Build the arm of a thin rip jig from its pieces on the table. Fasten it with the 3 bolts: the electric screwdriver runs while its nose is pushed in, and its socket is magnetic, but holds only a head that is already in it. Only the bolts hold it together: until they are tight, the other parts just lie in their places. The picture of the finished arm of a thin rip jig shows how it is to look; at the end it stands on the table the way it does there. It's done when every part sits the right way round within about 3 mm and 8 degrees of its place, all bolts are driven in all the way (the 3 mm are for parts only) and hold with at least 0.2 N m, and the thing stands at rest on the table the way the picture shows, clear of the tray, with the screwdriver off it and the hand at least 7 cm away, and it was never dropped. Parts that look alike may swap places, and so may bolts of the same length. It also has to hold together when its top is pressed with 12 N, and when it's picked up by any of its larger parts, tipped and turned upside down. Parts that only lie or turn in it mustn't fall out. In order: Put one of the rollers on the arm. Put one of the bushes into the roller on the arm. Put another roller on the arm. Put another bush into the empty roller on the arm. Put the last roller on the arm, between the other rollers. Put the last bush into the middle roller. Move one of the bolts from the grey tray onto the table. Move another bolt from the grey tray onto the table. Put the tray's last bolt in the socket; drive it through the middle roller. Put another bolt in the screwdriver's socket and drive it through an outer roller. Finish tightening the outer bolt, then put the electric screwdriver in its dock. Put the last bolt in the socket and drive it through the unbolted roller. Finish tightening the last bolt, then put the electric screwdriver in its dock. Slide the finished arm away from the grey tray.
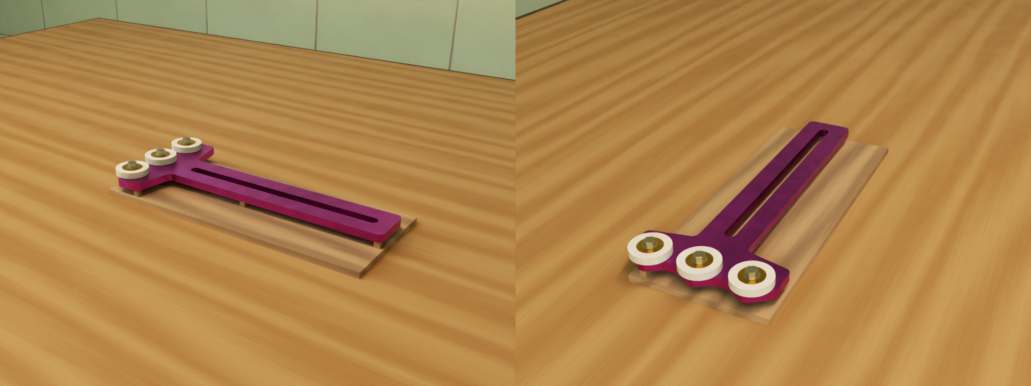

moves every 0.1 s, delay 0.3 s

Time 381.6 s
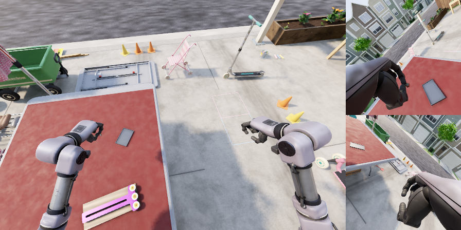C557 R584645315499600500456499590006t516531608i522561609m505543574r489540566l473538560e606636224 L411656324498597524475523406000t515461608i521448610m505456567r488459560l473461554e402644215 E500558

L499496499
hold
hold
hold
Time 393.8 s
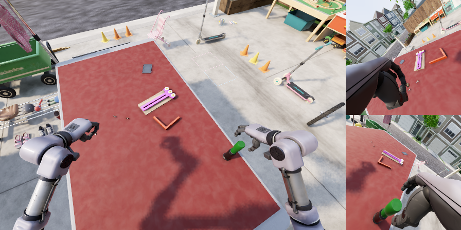C558 R582658311496600498455500589068t515505624i524589625m505588625r489540566l473538559e603641218 L410650320500597526466524409000t515461608i521449609m505455563r488458556l472459551e392638210 E500558

R500517500500500500500
R500512501
R500507500
hold
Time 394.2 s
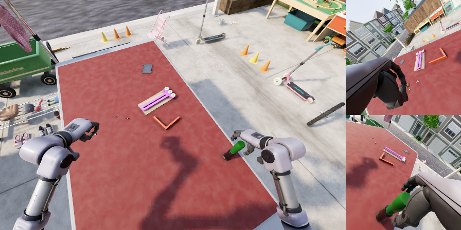C558 R581669311496600498455500590068t515505624i524589625m505588625r489540566l473538559e598644214 L410650320500597526466524409000t515461608i521449609m505455563r488458556l472459551e392638210 E500558

hold
hold
hold
hold
hold
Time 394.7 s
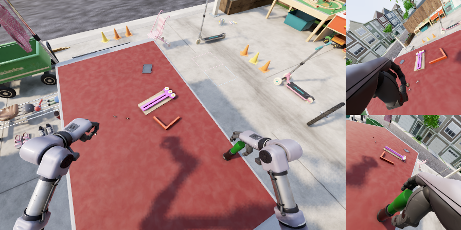C558 R581672311496600498455500590068t515505624i524589625m505588625r489540566l473538559e596645213 L410650320500597526466524409000t515461608i521449609m505455563r488458556l472459551e392638210 E500558

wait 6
Lt504492497
hold
hold
hold
hold
hold
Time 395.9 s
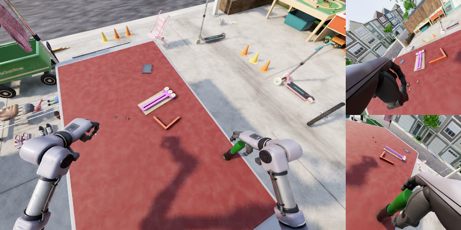C558 R582672311496600498455500590068t515505624i524589625m505588625r489540566l473538559e596645213 L410650320500597526466524409000t516461608i521449610m505455563r488458556l472459551e392638210 E500558

hold
hold
hold
R500501500 Lt502492496
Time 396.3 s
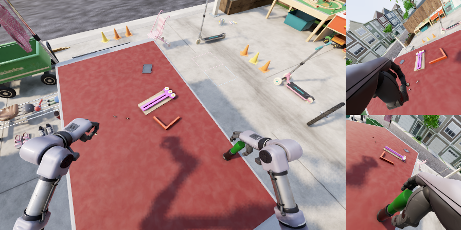C558 R582672311496600498455500590068t515505624i524589625m505588625r489540566l473538559e596645213 L410650320500597526466524409000t516461608i521449610m505455563r488458556l472459551e392638210 E500558

R500502500
R500504500
R500505500
R500505500
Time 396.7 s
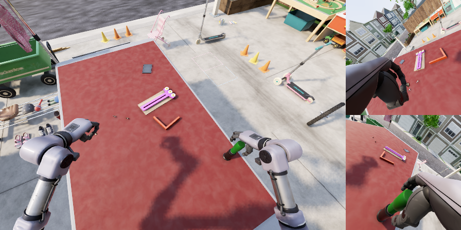C558 R582672311496600498455500590068t515505624i524589625m505588625r489540566l473538559e596645213 L410650320500597526466524409000t516461608i521449610m505455563r488458556l472459551e392638210 E500558

R500505500
R500506500
R499506500
R500506500
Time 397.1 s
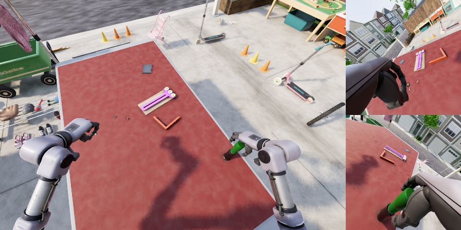C558 R582674311496600498455500589068t515505624i524589625m505588625r489540566l473538559e595646213 L410650320500597526466524409000t516461608i521449610m505455563r488458556l472459551e392638210 E500558

R500506500
R500505500
R500505500
R500505500
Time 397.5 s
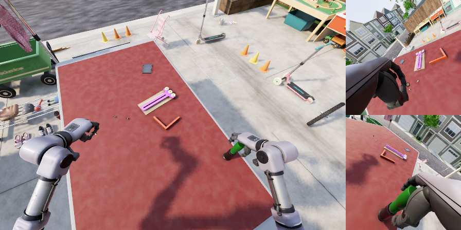C558 R582677311496600498455500590068t515505624i524589625m505588625r489540566l473538559e594646212 L410650320500597526466524409000t516461608i521449610m505455563r488458556l472459551e392638210 E500558

R500505500
R500505500
R500505500
R499504500
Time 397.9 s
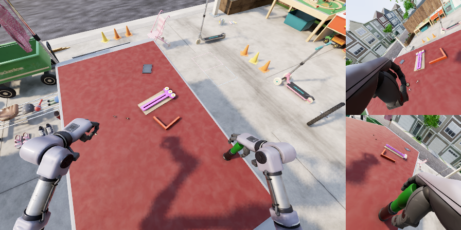C558 R581679311496600498455500590068t515505624i524589625m505588625r489540566l473538559e593647212 L410650320500597526466524409000t516461608i521449610m505455563r488458556l472459551e392638210 E500558

R499503500
R500504500
R501505500
R500500499
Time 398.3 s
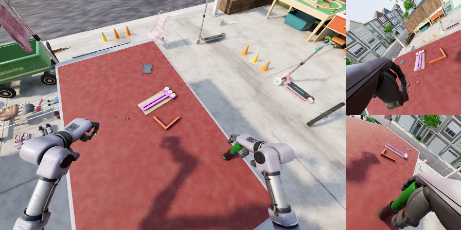C558 R581681311496600498455500590068t515505624i524589625m505588625r489540566l473538559e592647212 L410650320500597526466524409000t516461608i521449610m505455563r488458556l472459551e392638210 E500558

hold
R500500499
hold
hold
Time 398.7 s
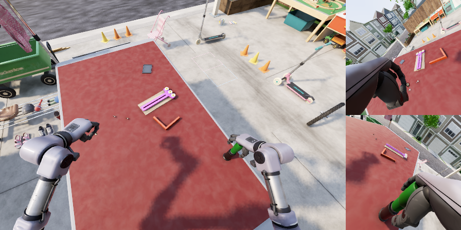C558 R581681311496600498455499590068t515505624i524589625m505588625r489540566l473538559e592648212 L410650320500597526466524409000t516461608i521449610m505455563r488458556l472459551e392638210 E500558

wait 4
Rt500502500i500498500m500498500
Rt500505500i500495500m500495500
hold
Rt500504500i500495500m500495500
Rt500504500i500495500m500495500
Rt500504500i500495500m500495500
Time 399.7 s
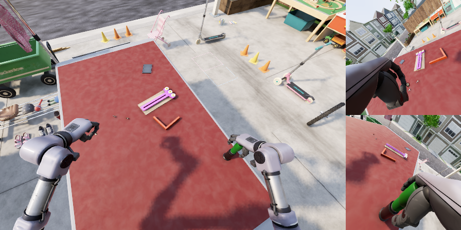C558 R581681311496600498455500590064t515507624i524586625m505586625r489540566l473538559e592648212 L410650320500597526466524409000t516461608i521449610m505455563r488458556l472459551e392638210 E500558

Rt500504500i500495500m500495500
Rt500504500i500495500m500495500
Rt500504500i500495500m500495500
Rt500504500i500495500m500495500
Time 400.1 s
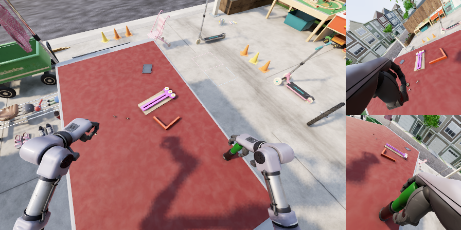C558 R581681311496600498455500590053t515512624i523580625m505580625r489540566l473538559e592648212 L410650320500597526466524409000t516461608i521449610m505455563r488458556l472459551e392638210 E500558

Rt500504500i500495500m500495500
Rt500504500i500495500m500495500 Lt502492496
Rt500505500i500495500m500495500
Rt500505500i500495500m500495500
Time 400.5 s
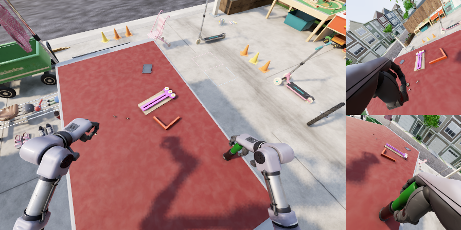C558 R581681311496600498455500590042t515517624i523574625m505573625r489540566l473538559e592648212 L410650320500597526466524409000t516461608i521449610m505455563r488458556l472459551e392638210 E500558

Rt500505500i500495500m500495500
Rt500505500i499495500m500495500
Rt500505499i500497499m500498499
Rt501517495i499492497m500493496r500500498l500500498
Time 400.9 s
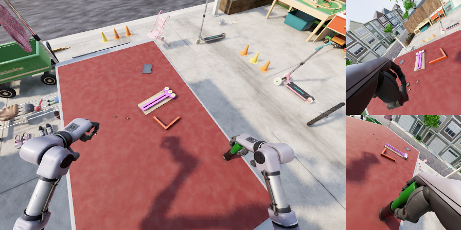C558 R581681311496600498455500590030t515522625i522568625m505567625r489540566l473538559e592648212 L410650320500597526466524409000t516461608i521449610m505455563r488458556l472459551e392638210 E500558

Rt503528490i499486495m500487494r500500497
Rt503531489i499484495m500485494l500500497
Rt503531489i499483495m500484494r500500497
Rr500500497l500500498
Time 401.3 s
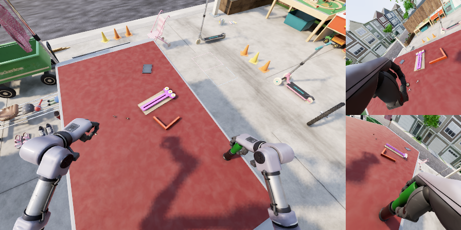C558 R581681311496600498455500590025t515526624i522565625m505565625r489540565l473538558e592648212 L410650320500597526466524409000t516461608i521449610m505455563r488458556l472459551e392638210 E500558

Rl500500498
Rt504531488r500500497l500500498
Rl500501498
Rr500501497l500501498
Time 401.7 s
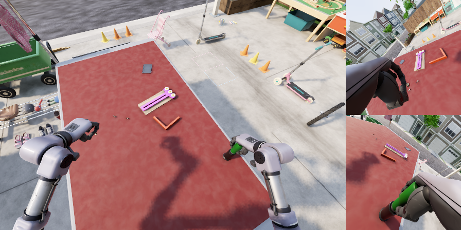C558 R581681311496600498455500590024t515526624i522565625m505565625r489540561l473538556e592648212 L410650320500597526466524409000t516461608i521449610m505455563r488458556l472459551e392638210 E500558

Rl500501498
Rr500501498l500501498
Ri499483494r500501499
Rr500501499l500501499
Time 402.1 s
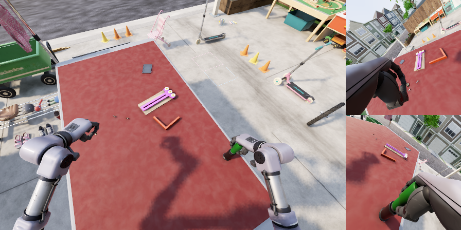C558 R581681311496600498455500590023t515527624i522565625m505565625r488541558l473539553e592648212 L410650320500597526466524409000t516461608i521449610m505455563r488458556l472459551e392638210 E500558

Rr500501499 Lt501492496
hold
hold
Li499509493
hold
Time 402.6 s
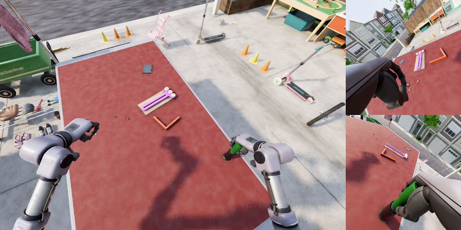C558 R581681311496600498455500590023t515527624i522565625m505565625r488542556l472540551e592648212 L410650320500597526466524409000t515461608i521449609m505455563r488458556l472459551e392638210 E500558

hold
R500498500
R500495500
R500492500
R501487500
R501482501
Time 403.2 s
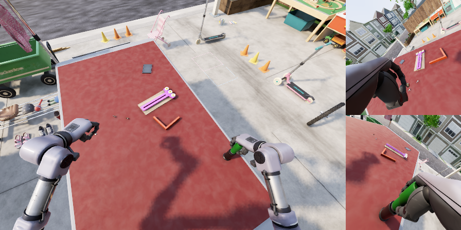C558 R581681311496600498455500590023t515527624i522565625m505565625r488543556l472540551e592647212 L410650320500597526466524409000t515461608i521449609m505455563r488458556l472459551e392638210 E500558

R501478501
R500475500
R500472500
R501469500
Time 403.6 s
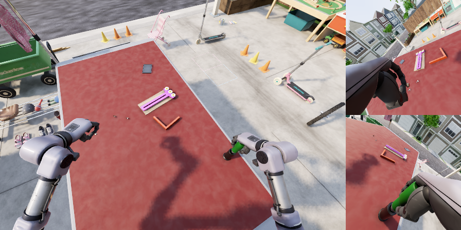C558 R581676311496600498455500590023t515526624i522565625m505565625r488543556l472540551e594646212 L410650320500597526466524409000t515461608i521449609m505455563r488458556l472459551e392638210 E500558

R500468501
R500470501 Lt503492497
R500474500
R500479500
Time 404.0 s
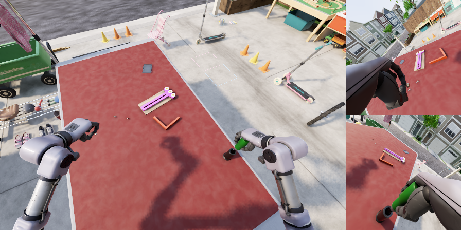C558 R582664311496600498455500590023t515526624i522565625m505565625r488543556l472540551e600643215 L410650320500597526466524409000t515461608i521449609m505455563r488458556l472459551e392638210 E500558

R500484501
R500489501
R500494500
hold
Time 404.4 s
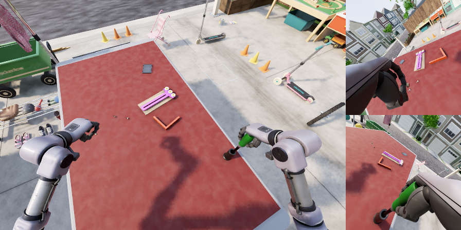C558 R582653311496600498455500590023t515526624i522565625m505565625r488543556l472540551e605639218 L410650320500597526466524409000t515461608i521449609m505455563r488458556l472459551e392638210 E500558

hold
hold
hold
hold
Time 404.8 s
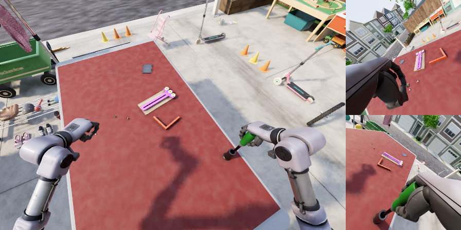C558 R581650311496600498455500589023t515526624i522565625m505565625r488543556l472540551e606638219 L410650320500597526466524409000t515461608i521449609m505455563r488458556l472459551e392638210 E500558

hold
hold
hold
Rt504531488
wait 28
Lt503492496
hold
hold
Rt504530489
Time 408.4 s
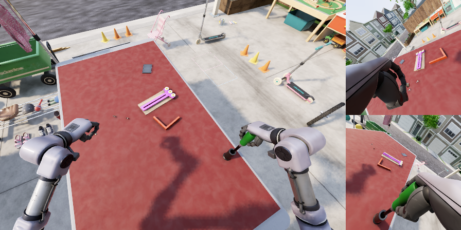C558 R581650311496600498455500589023t515526624i522565625m505565625r488543556l472540551e606638219 L410650320500597526466524409000t515461608i521449609m505455563r488458556l472459551e392638210 E500558

hold
Rm500485493
hold
R500498500
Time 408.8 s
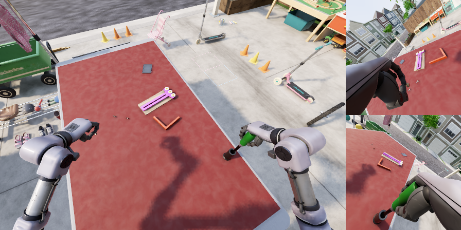C558 R581650311496600498455500589023t516526624i522565625m505564625r488543556l472540551e606638219 L410650320500597526466524409000t515461608i521449609m505455563r488458556l472459551e392638210 E500558

R499497501500499500500 L502501501
R498496502501498500500 L505501503499500499500
R495494502503496500500 L510503506498500498500
R492492503504495501500 L515504508497500497500
R490489504506492501500 L521506510496500495500
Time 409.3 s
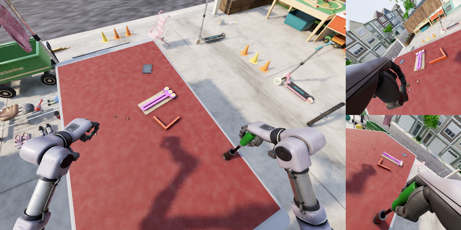C558 R581650311496600498455500589023t516526624i522565625m505564625r488543556l472540551e606638219 L410650320500597526466524409000t515461608i521449609m505455563r488458556l472459551e392638210 E500558

R488487505507490500500 L525506514495500494500
R485485506508488500500 L532508517494500493500
R482483508510487501500t503530488 L537509519493500493500
R482484508510486501500 L539510519493500492500
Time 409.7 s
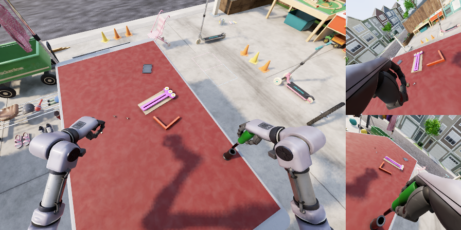C558 R578647312495600504448494585023t516526624i522565625m505564625r488543556l472540551e605638220 L416652323505598521467522408000t515461608i521449609m505455563r488458556l472459551e402643217 E500558

R481485507510485501500 L540511520493500492500
R481485507511485501500t502530489 L539511521493500492500
R481486507511485501500 L540511521492500491500
R480488507511485501500 L540512520492500491500
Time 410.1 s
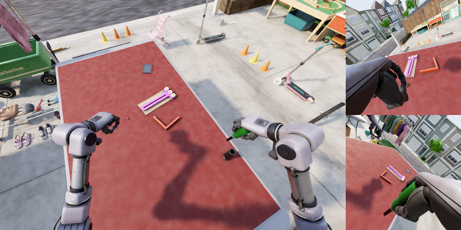C558 R570640316493598517432483571023t516526624i522565625m505564625r488543556l472540551e603639224 L432657330516598511470516406000t515461608i521449609m505455563r488458556l472459551e423648230 E500558

R480491508511485501500 L540511521493500492500
R481493508510485501500 L540511520493500492500
R481494508510485501500 L540511520493500491500
R480496508511485501500 L540512520493500491500
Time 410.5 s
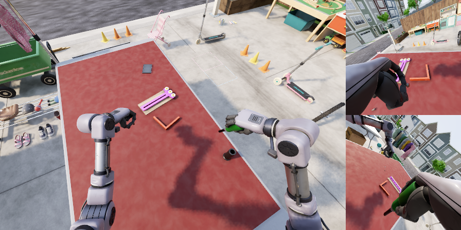C558 R561635319486594530418472550023t516526624i522565625m505564625r488543556l472540551e600640228 L450662339529596500471508405000t515461608i521449609m505455563r488458556l472459551e439646242 E500558

R481499508511485500500 L538512520493500492500
R482501508510485500500 L538512520493500492500
R482502508510485501500 L538511519494500492500
R482504508511485501500 L534510517494500492500
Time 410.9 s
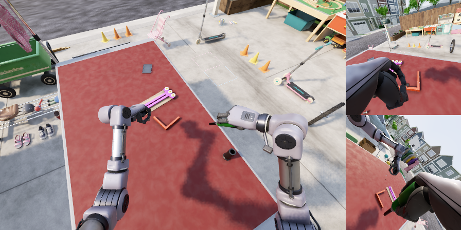C558 R552632323477588541410465525023t516526624i522565625m505564625r488543556l472540551e593641233 L469667347542590489471501404000t515461608i521449609m505455563r488458556l472459551e450640252 E500558

R481506508511485501500 L530509515495499493500
R480508508510485501500 L523507514496499495500
R481510509510485500500 L519506511497500496500
R482512509510485500500 L513504507498500497500
